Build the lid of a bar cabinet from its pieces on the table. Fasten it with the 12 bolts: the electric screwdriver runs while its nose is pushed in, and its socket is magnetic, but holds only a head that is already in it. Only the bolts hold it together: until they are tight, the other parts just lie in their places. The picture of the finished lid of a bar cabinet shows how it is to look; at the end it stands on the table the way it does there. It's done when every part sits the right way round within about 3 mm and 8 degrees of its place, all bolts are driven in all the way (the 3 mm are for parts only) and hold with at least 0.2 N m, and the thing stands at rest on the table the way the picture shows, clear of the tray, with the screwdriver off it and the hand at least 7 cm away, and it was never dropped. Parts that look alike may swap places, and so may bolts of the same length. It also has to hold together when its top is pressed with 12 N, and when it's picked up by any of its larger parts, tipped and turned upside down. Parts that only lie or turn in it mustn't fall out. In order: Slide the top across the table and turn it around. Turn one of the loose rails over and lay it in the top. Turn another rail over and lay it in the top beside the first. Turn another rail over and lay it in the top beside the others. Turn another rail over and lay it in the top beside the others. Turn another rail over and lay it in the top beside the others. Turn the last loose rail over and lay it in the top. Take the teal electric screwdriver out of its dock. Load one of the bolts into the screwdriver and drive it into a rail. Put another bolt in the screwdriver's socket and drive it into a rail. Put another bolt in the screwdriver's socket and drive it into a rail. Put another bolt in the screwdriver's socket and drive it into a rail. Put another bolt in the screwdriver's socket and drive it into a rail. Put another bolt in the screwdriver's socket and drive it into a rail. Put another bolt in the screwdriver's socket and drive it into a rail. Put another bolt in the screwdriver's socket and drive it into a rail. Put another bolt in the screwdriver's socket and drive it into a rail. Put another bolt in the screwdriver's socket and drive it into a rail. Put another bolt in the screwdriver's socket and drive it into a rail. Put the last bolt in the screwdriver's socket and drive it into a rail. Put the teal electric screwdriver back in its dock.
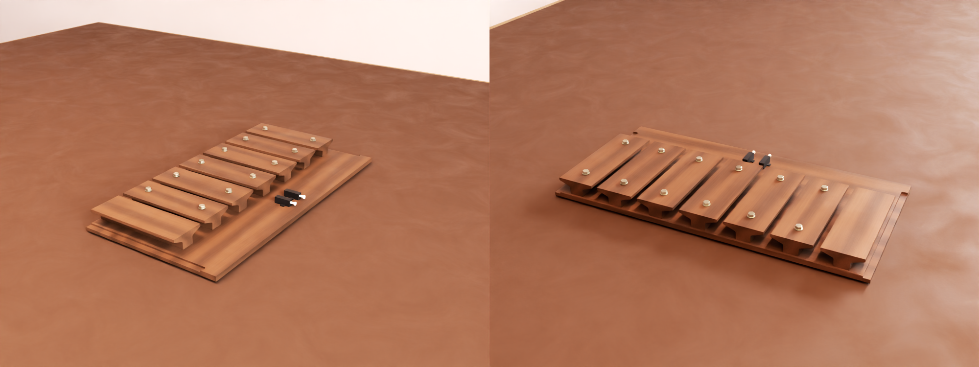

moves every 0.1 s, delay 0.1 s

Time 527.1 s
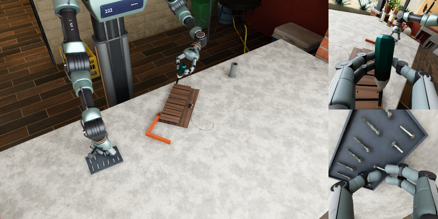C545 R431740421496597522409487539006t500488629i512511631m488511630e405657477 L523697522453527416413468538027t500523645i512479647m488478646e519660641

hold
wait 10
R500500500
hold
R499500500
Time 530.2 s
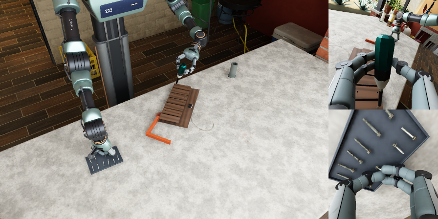C545 R431741420496597522409487539000t500495628i512505629m488504630e406656477 L523697522453527416413468538027t500523645i512479647m488478646e519660641

hold
hold
Lm500521492
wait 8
R499496502 L499497501
R500491502 L499493501
R503483504500498498500 L499489498499501500500
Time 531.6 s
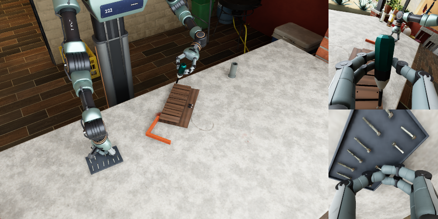C545 R431740420496597522409487539000t500495628i512505629m488504630e405657478 L523696522453527416413468538027t500523645i512479647m488478646e520660641

R509476509501495494500 L498486493498501501500
R518475517501489487500 L496483485497502502500
R526477523501483479500 L494481478495502503500
R531481528499479472500 L494480471493503504500
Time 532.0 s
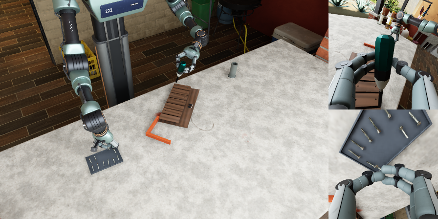C545 R437731425506597523404499529000t500495628i512505629m488504630e402662482 L522691517451523416415467541027t500523645i512479647m488478646e520661639

R534485529497477468500 L494481466491504505500
R533488527495477468500 L493482465490505506500
R533488526492476467500 L493482463488505506500
R531489525489478466500i500499500 L493482465488506506500
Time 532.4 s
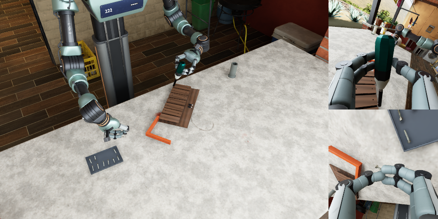C545 R452725436538589525409540496000t500495628i512505629m488504630e394669491 L520684503444508417420467550027t500523645i512479647m488478646e514671623

R531490525487480466500 L492482467487506507500t500473488
R531489525484482467500 L492483469488505507500
R534488527482483467500t500502499 L492483467488505507500
R536488530481486469500 L493483466488505506500
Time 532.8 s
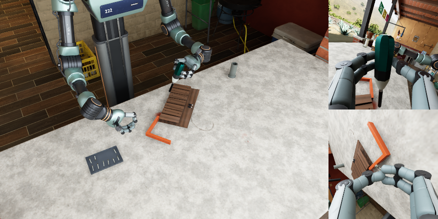C545 R468720447572566524447573458000t500495628i512505630m488504630e387674503 L516676487438486423429470563027t500523645i512479647m488478646e509678598

R538490532480489470500 L493483464488505506500
R534493527484493477500 L492484465490504506500
R531497521489495484500t500502499i500498499m500497499 L491483465490504506500
R523500513494498492500t500503499 L490487468492503504500
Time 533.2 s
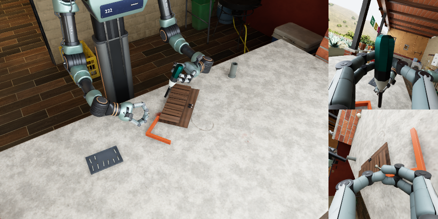C545 R481717457587545521477574437000t500495628i512505630m488504630e389677512 L513670474435470430435474572027t500523645i512479647m488479646e508677583

R515502507t500503498m500497498 L490493470494503503500
R507502504i500497499m500497498 L489501479497502502500
R502500502t500503498 L490507490
R500499502 L492509498
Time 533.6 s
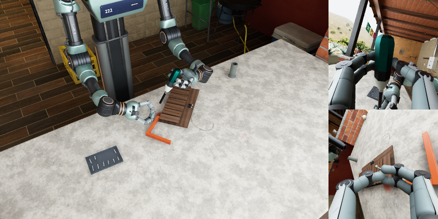C545 R487718459589542520480573434000t500496628i512504630m488503630e394678515 L509669463434462435439477576027t500523645i512479647m488479646e507673567

L495506501
Ri500498499
hold
L500499501
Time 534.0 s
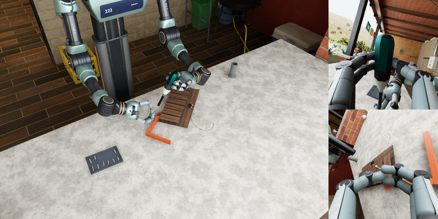C545 R487718460589542520480573434000t500496628i512504630m488503630e394678515 L508671463434462435439477576027t500523645i512479647m488479646e506673567

hold
hold
L499498501499500500500
hold
L499498501
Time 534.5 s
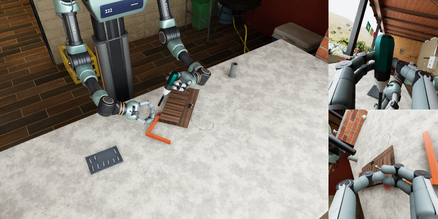C545 R487718460589542520480573434000t500496628i512504630m488503630e394678515 L508671463434462435439478576027t500523645i512479647m488479646e506673567

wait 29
R499499501500499500500
R499499501500497500500 L499500501
R499499500502495500500 L498501501
R500499500504491501500 L498503500
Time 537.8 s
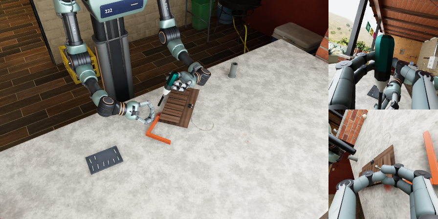C545 R487718460588542522481573434000t500496628i512504630m488503630e395678514 L508671463434462435439478576027t500523645i512479647m488479646e506673567

R500498500505487501500 L497505500
R501498500507483501500 L495507501
R500498500508481502500 L494507502
R500498500507483502500 L495507502
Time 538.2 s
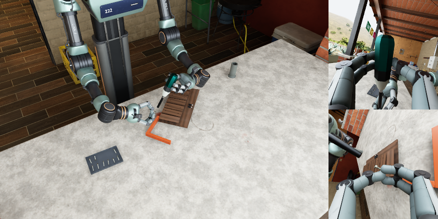C545 R487718460581540543494579438000t500496628i512504630m488503630e403672500 L506675463434462435439478576027t500523645i512479647m488479646e506672566

R500499501505486501500 L496505501
R500499502504491501500 L497502501
R500498502502494501500 L498500501
hold
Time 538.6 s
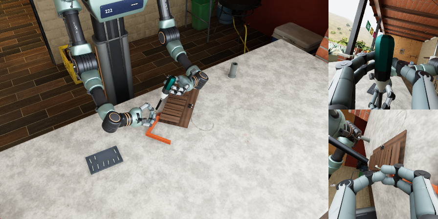C545 R487718460572537559502583444000t500496628i512504630m488503630e410666491 L505677463434462435439478576027t500523645i512479647m488479646e506672566

R499498501
hold
hold
hold
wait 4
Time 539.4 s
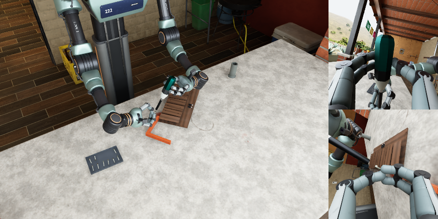C545 R487718460571538560503583444000t500496628i512504630m488503630e410666490 L505677463434462435439478576027t500523645i512479647m488479646e506672565

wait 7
Li500523491
hold
hold
hold
hold
hold
hold
R500498501
R501494501
R502491501
R502492501
R501494501
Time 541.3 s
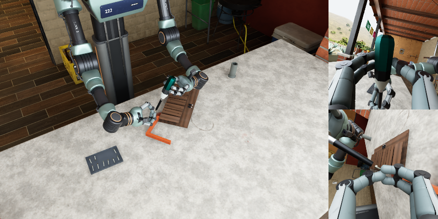C545 R488715460571538560503583444000t500496628i512504630m488503630e410666491 L505677463434462435439478576027t500523645i512479647m488479646e506672565

hold
R500497501
hold
R500497502
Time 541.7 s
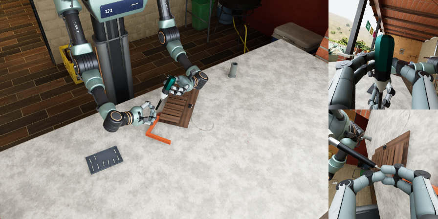C545 R488715460571538560503583444000t500496628i512504630m488503630e410666491 L505677463434462435439478576027t500523645i512479647m488479646e506672565

R499497502
R499497502
hold
R500498502
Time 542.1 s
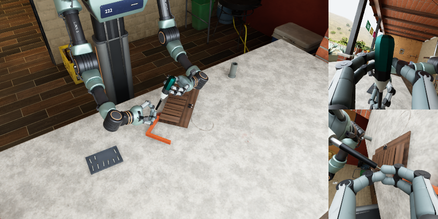C545 R488714460571538560503583444000t500496628i512504630m488503630e410667491 L505677463434462435439478576027t500523645i512479647m488479646e506672565

hold
hold
R500498501
hold
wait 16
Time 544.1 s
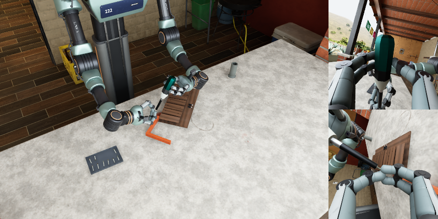C545 R488714460571538560503583444000t500496628i512504630m488503630e410667491 L505677463434462435439478576027t500523645i512479647m488479646e506672565

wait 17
R500499502
Rt500501499i500500499m500499499
Rt500496500i500504500m500504500
Rt500493501i500506501m500507501
Rt500493501i500507501
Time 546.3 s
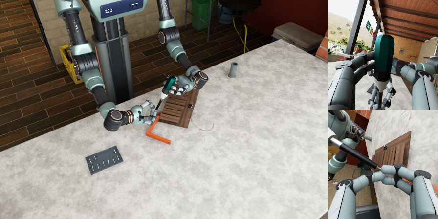C545 R488714460571538560503583444000t500495628i512505629m488504630e410667491 L505677463434462435439478576027t500523645i512479647m488479646e506672565

R499499501m500505501
Ri500502500
hold
hold
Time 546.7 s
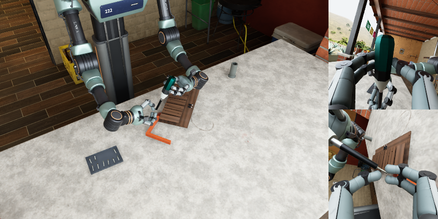C545 R488714460571538560503583444006t500488629i512511630m488511631e410667491 L505677463434462435439478576027t500523645i512479647m488479646e506672565

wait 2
R496497498 L501494502
R492495494 L503490504
R485494487496499500500 L508489512500499500500
R478495480491498501500 L513491522501497498500
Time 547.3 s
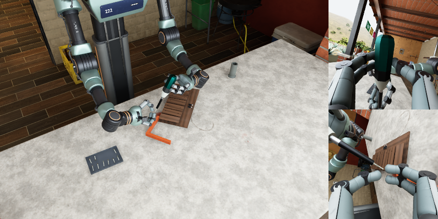C545 R485713457570539560503582443006t500488629i512511630m488511631e408666490 L507675464434462435438478575027t500523645i512479647m488479646e506673568

R470497472482495502500 L518496535502495496500
R465499468474491503500 L519501545502493494500
R464503466469487504500 L520507550502491492500
R465506464466485506500 L521510551502490491500t500474489
